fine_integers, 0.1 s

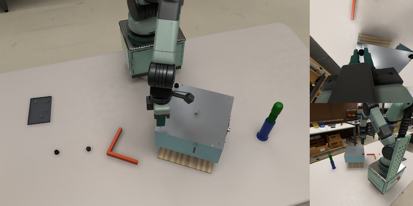R 483 -103 244, 0 0 -100, -98 21 0, 18. Camera 1046 -285 1085, -60 17 -78, 27 96 0
48335,-10266,24373,-19772,24413,-2,1788

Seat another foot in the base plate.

48458,-10198,23823,-19755,24406,-14,1502
